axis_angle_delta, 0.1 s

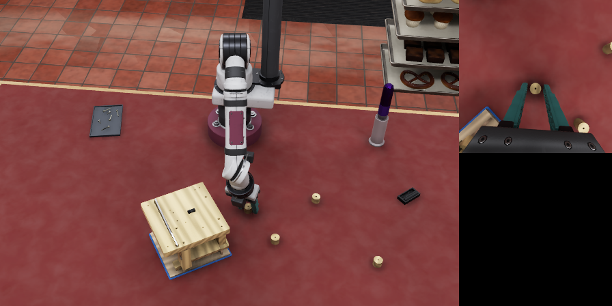R 324 76 17, -33 9 -94, 26 97 0, 34. Camera 1340 169 1224, -71 -10 -70, -13 99 -1

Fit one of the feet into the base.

position: 0.0 0.0 -0.1; rotation: 0.49 -0.47 -0.74 0.2; gripper: 0.0
